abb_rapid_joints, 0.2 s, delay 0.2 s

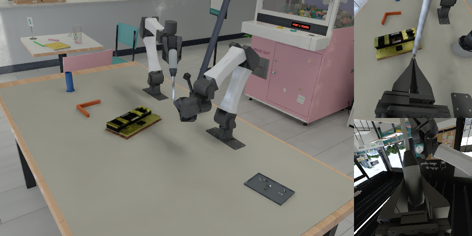R joints 78 -29 127 -6 108 1, 189 60 307, 50 87 -4, -87 50 0, 37. L joints -6 -23 142 58 30 76, 231 149 157, 11 -86 -51, -97 2 -26, 2. Camera 965 1171 723, -52 -72 -45, -82 58 3
T_ROB_R: MoveAbsJ [78.2,-28.7,126.9,-5.9,108.0,0.6], vmax, fine, tool0;
T_ROB_R: g_MoveTo 37.2;
T_ROB_L: MoveAbsJ [-6.1,-23.0,142.1,58.4,30.4,75.6], vmax, fine, tool0;
T_ROB_L: g_MoveTo 1.8;

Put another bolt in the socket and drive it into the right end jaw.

T_ROB_R: MoveAbsJ [78.2,-28.7,126.9,-6.2,108.1,0.6], vmax, fine, tool0;
T_ROB_R: g_MoveTo 27.2;
T_ROB_L: MoveAbsJ [-4.8,-24.3,142.3,56.8,30.4,79.2], vmax, fine, tool0;
T_ROB_L: g_MoveTo 0.1;
